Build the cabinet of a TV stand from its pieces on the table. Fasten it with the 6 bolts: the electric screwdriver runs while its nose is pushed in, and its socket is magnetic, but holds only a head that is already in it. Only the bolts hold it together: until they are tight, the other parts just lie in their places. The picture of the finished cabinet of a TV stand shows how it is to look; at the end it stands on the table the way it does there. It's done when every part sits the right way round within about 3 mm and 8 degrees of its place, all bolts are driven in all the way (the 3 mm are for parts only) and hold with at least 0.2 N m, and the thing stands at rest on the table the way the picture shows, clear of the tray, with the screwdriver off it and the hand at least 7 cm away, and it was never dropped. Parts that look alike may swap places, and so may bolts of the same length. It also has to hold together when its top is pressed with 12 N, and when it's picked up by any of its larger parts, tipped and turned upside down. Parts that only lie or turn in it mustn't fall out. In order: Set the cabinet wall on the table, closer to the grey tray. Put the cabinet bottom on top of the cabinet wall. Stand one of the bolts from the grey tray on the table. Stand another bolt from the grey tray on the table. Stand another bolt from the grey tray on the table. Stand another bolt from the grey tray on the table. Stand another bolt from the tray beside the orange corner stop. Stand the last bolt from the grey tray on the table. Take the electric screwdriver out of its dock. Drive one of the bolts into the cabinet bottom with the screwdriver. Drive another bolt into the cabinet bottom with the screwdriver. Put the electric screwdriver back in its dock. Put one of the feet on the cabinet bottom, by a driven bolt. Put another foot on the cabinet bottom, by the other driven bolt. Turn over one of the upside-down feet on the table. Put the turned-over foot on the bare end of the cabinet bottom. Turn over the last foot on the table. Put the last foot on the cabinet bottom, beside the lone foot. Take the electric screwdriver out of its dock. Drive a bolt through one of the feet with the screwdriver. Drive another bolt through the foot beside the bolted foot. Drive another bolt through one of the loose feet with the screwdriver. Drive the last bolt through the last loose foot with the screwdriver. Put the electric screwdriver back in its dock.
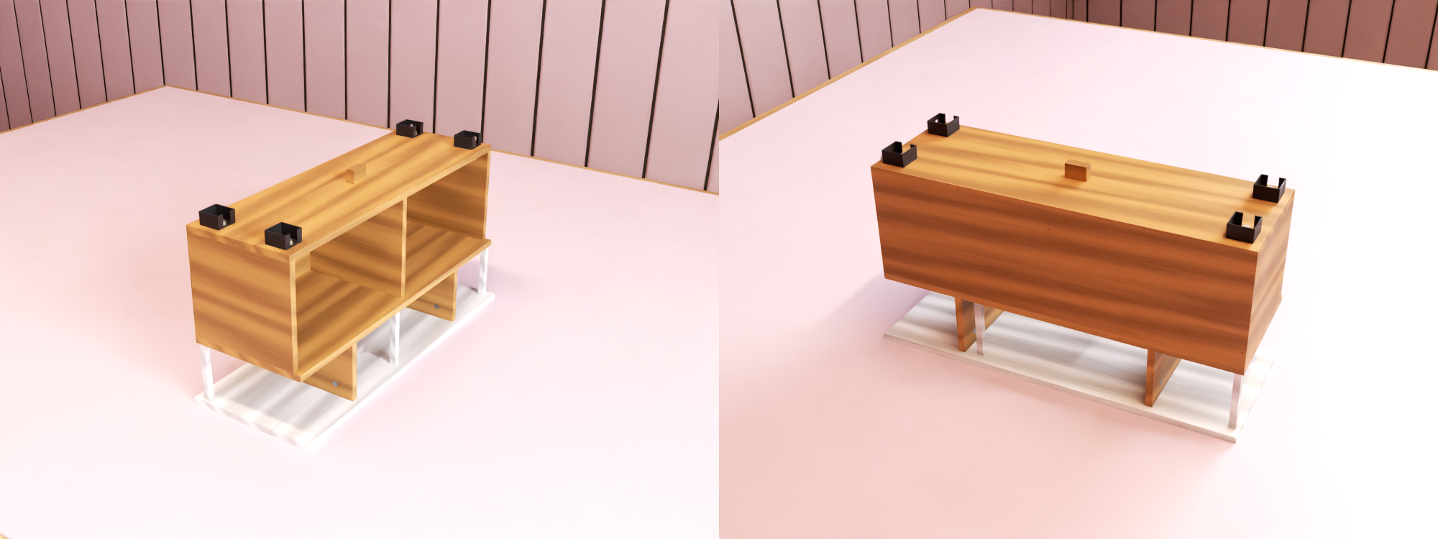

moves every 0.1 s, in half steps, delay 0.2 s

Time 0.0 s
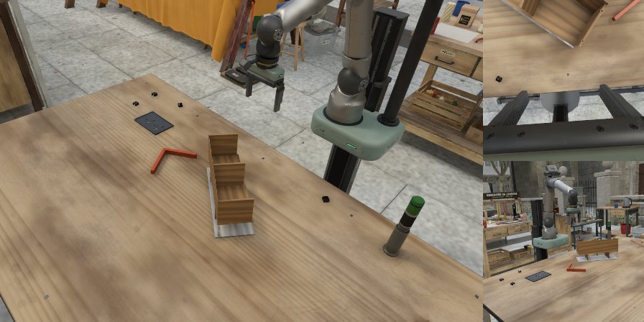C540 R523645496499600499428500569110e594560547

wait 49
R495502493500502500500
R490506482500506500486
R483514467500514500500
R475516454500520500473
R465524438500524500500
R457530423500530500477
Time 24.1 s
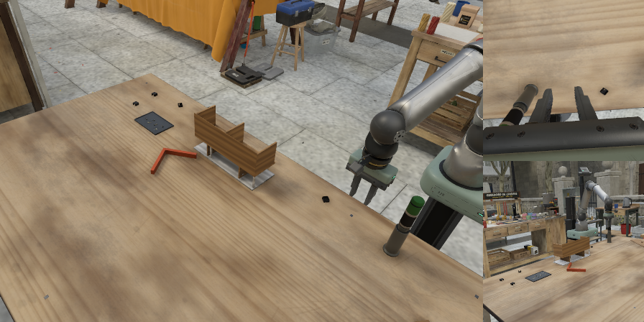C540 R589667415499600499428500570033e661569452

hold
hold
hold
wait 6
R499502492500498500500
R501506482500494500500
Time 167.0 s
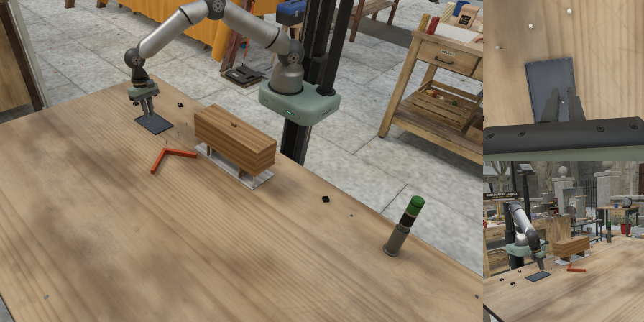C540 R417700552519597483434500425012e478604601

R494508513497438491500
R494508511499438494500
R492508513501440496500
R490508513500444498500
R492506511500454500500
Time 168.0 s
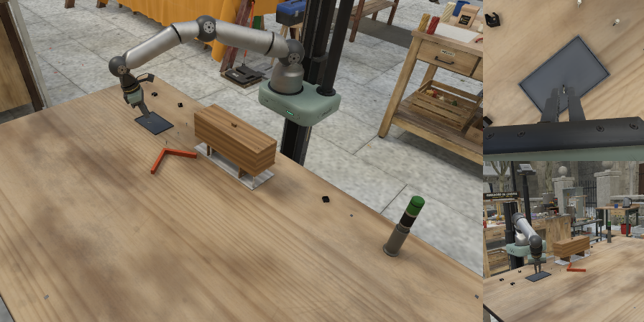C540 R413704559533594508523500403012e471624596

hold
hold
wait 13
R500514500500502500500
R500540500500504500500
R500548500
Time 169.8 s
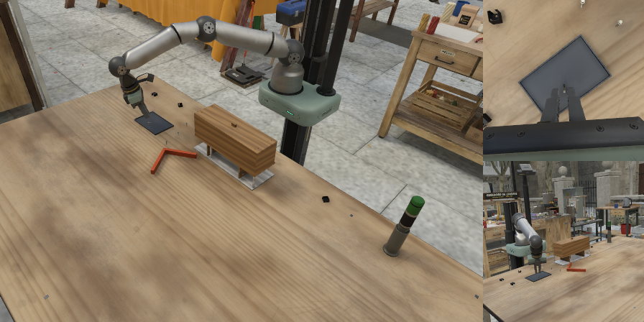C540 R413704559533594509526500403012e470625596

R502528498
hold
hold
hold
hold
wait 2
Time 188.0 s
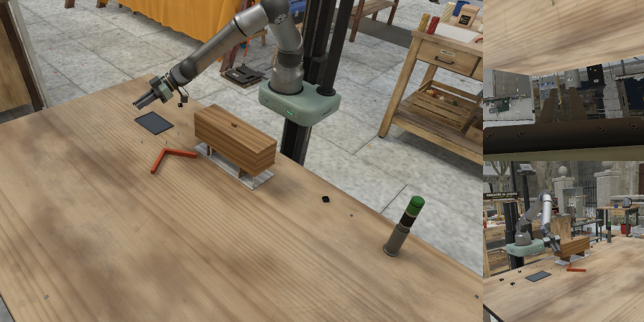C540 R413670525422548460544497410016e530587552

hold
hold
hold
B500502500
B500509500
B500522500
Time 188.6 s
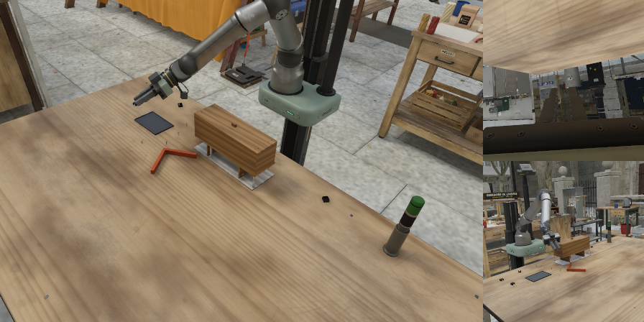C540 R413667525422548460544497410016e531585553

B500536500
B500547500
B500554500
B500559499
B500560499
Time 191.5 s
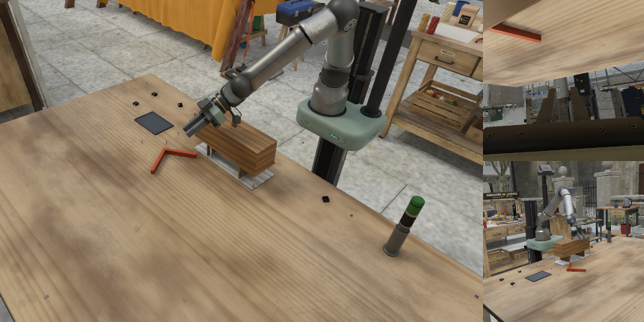C540 R465666480427558463543497410021e577579518

R596494456512500475505
R597494458514498476500
R593492461512500475504e500478540
R598494456512502475500
R595494458512506473505
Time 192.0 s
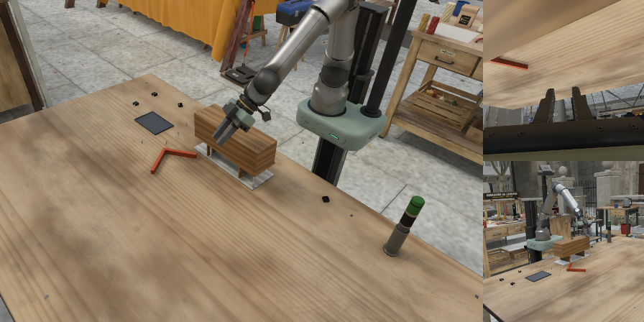C540 R491665468442576470544498410030e581569533

R593494461512514473500
R590494463510526475504
R588494463507536477500
R586494464506544477504
R584496466504550476500
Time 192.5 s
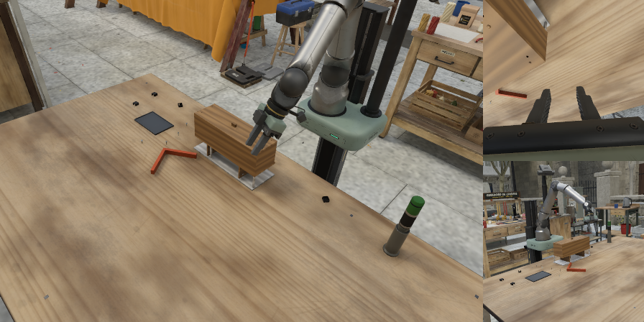C540 R517662457459590486529498404039e584567534

R584494466502556476504
R582494466500558476500
R582494466495556477504e517520466
R582494464493556479500
R583494462493558479503
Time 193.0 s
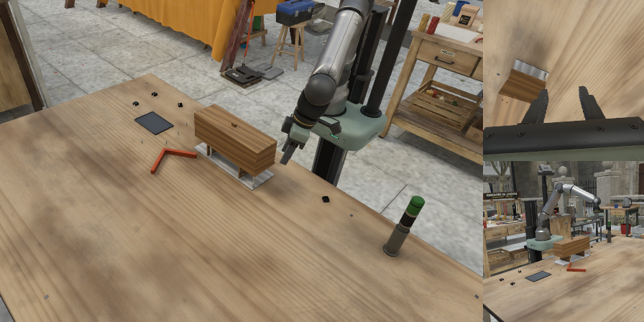C540 R541660447478597503477498403051e588572524

R581492459491558480500
R581492459490558486504
R583490460490560488500
R581492459491560491500
R581492461495560495500
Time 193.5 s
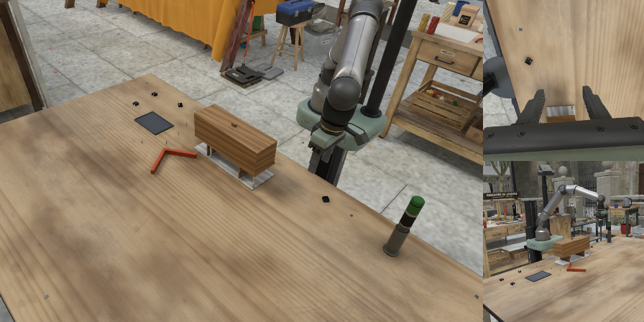C540 R564658436496600501428498430058e593576518

R583490462498562498500
R583490462500562500500
R581492459500562500505
R581490459498562500500e546526475
R581490461498564498497
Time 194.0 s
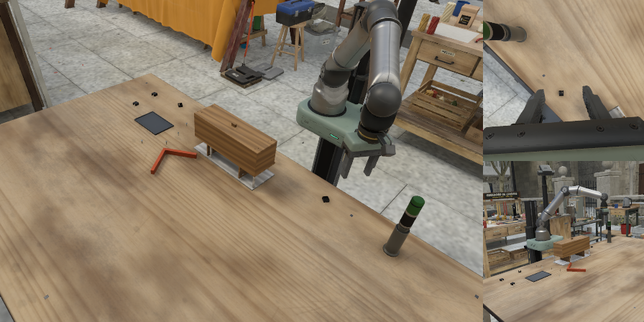C540 R587656425499600499401499483060e603579513

R583490462500562498500
R579492461500560500500
R579496461500560500508
R570496466498554500500
R555498472498544500500
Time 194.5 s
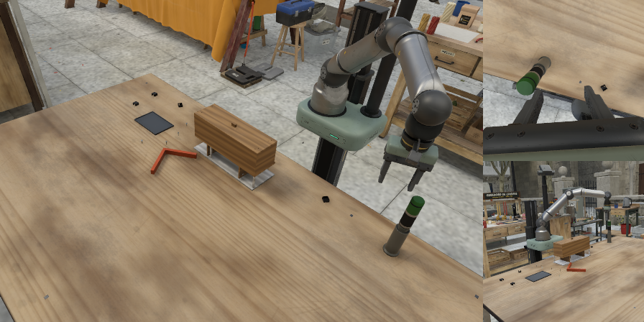C540 R610653414499600499409499541063e615588505

R541498480498532498500
R527502484500520498500
R516500490500512500500
hold
R502498500500500500503
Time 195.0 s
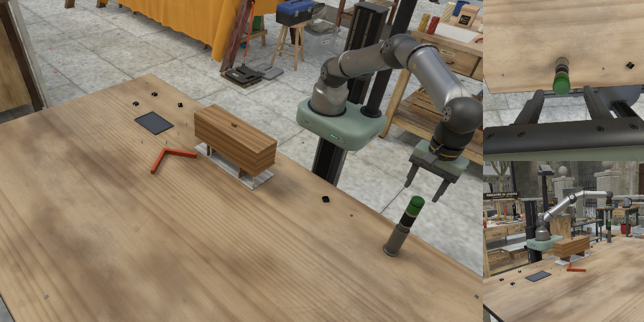C540 R622652408499600499427500568061e620598499

hold
R500502500500500500497
hold
hold
hold
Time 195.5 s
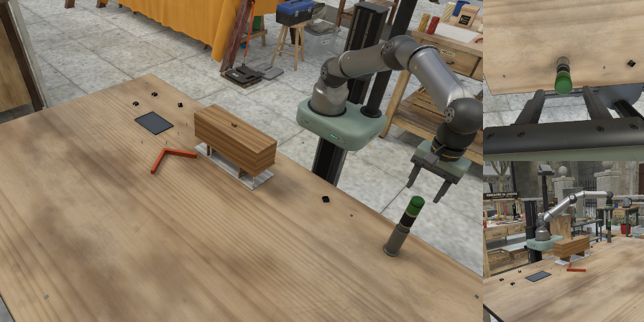C540 R623653408499600499428499570059e620599498

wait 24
R500506500
R504534499500498498500e512506500
R507578497e527516496
R504608499e533522495
R499600504500502500500e529520496
R495562505
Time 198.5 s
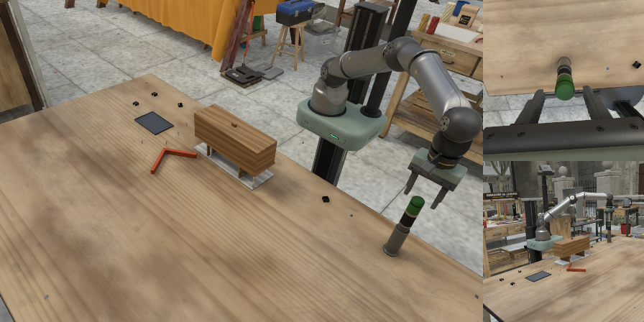C540 R623661408500600499428500569059e623600498

R498522502
hold
hold
hold
hold
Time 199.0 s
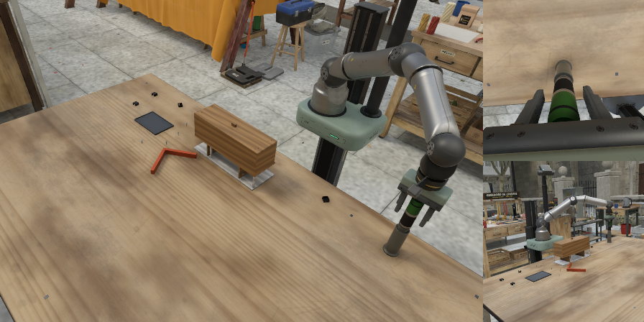C540 R623676408500600499428500570059e627603497

hold
hold
R500500500500500500460
R500500500500500500460
R500500500498500500461
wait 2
R500500498
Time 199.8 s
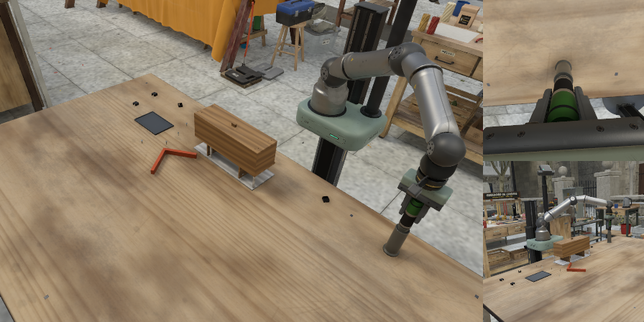C540 R623676408499600499428500570033e627603498

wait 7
R500498498
R500494498
R500486498
R500474498
R498462500
R498448500
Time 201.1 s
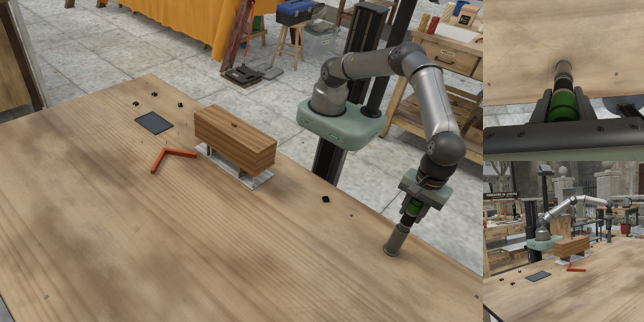C540 R623675408500600499428500569033e627602498

R500436500
R500426500
R500426502e496494501
R500434500
R502448498
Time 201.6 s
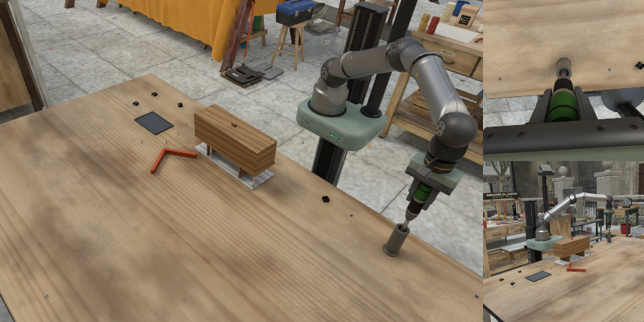C540 R623662408500600499428501570033e625599499

R498462500
R500476502
R500488500
hold
hold
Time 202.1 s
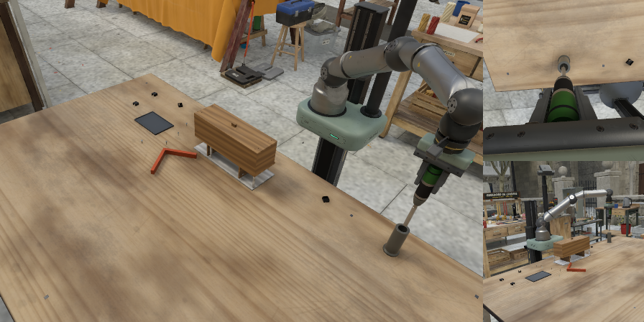C540 R623647408500600499428501570033e623599499

hold
B500498500
B500491500
B500478500
B500464500
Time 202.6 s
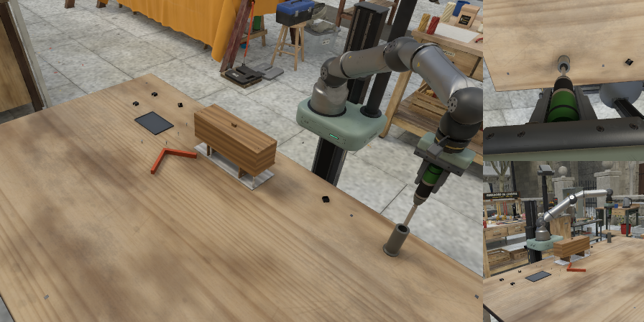C540 R622647408500600499428501570033e622599498

B500453500
B500446500
B500441500
B500440500
B500442500
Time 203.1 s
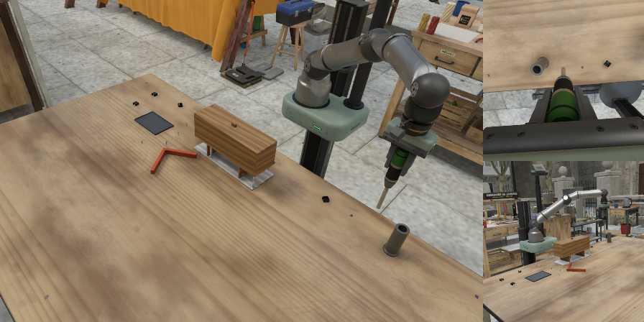C540 R608647423500600499428501570033e608600513

B500448500
B500457500
B500467500
B500480500
hold
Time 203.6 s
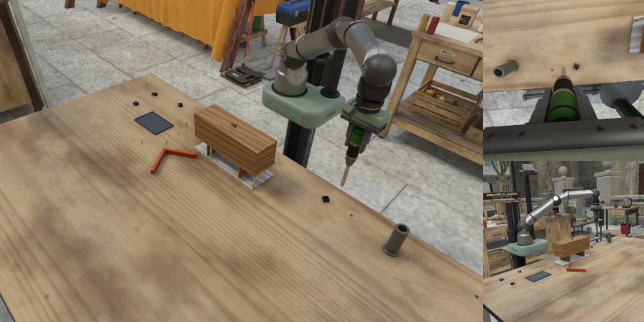C540 R586646444500600499428501570033e586599535

hold
hold
hold
hold
hold
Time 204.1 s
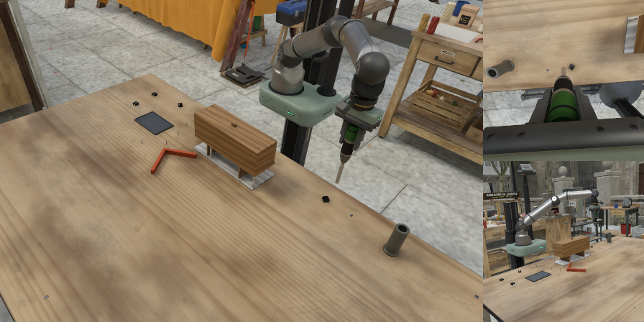C540 R583647447500600499428501570033e583600538

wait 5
R498498502
R489494504
R478490511
R463486519
R449480527
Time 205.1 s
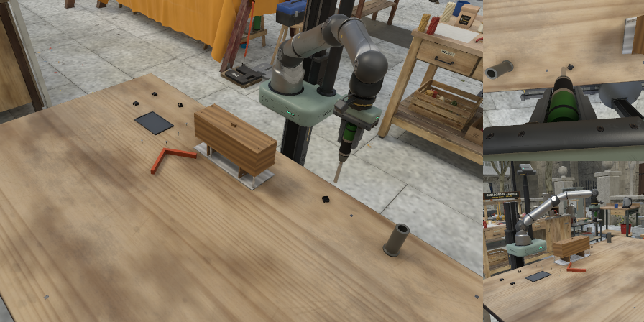C540 R581646448500600499428501569033e582599538

R432474534
R421470539
R415468542
R415468544
R417468544
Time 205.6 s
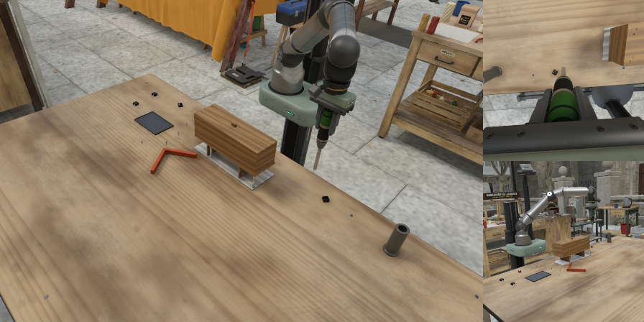C540 R564640457500600498428501569033e578588546

R419468544e477470529
R414468546
R414472546
R412476548
R412480546
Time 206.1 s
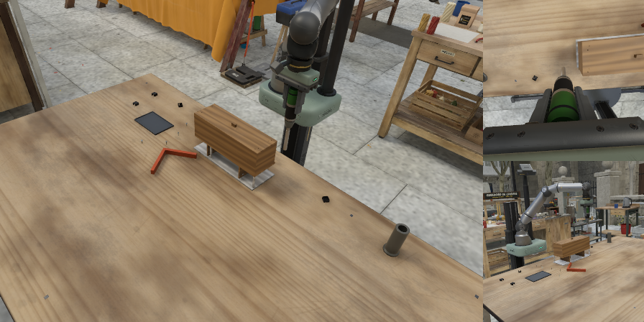C540 R540632470500600498428501569033e570578555

R411484543
R411490543
R410494545e472494510
R410496545
R410498545
